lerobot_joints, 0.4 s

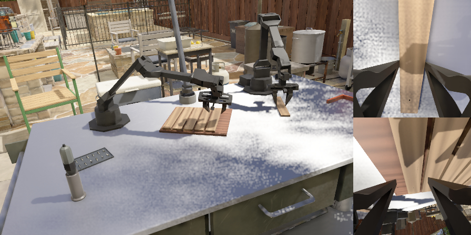R joints 49 49 50 30 90 85, 333 5 63, -46 24 -86, -59 -80 10, 54. L joints 16 1 132 0 47 -14, 335 390 18, 0 0 -100, -50 -86 0, 42. Camera 1384 -551 574, -86 29 -41, 35 93 -8
{"right_j1.pos": 49.4, "right_j2.pos": 48.8, "right_j3.pos": 49.6, "right_j4.pos": 30.2, "right_j5.pos": 89.6, "right_j6.pos": 85.1, "right_grip.pos": 82, "left_j1.pos": 16.2, "left_j2.pos": 1.4, "left_j3.pos": 131.6, "left_j4.pos": -0.1, "left_j5.pos": 46.9, "left_j6.pos": -14.0, "left_grip.pos": 63}

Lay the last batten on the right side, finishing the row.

{"right_j1.pos": 49.3, "right_j2.pos": 48.2, "right_j3.pos": 50.3, "right_j4.pos": 29.8, "right_j5.pos": 89.6, "right_j6.pos": 84.0, "right_grip.pos": 82, "left_j1.pos": 16.3, "left_j2.pos": 1.4, "left_j3.pos": 131.6, "left_j4.pos": -0.2, "left_j5.pos": 47.6, "left_j6.pos": -13.8, "left_grip.pos": 56}
